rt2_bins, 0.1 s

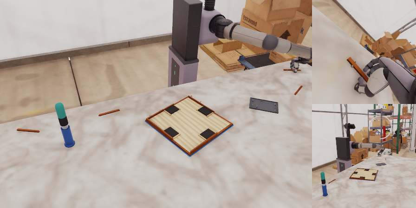R 510 -361 -4, 0 2 -100, 37 93 1, 11, tips 15 23 90, 15 56 92, 5 37 62, -9 33 55. Base. Camera -853 -1494 914, 27 74 -61, 94 -35 0

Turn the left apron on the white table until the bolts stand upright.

0 128 128 126 128 128 128 221 128 128 128 128 128 128 128 128 128 128 128 128 128 128 128
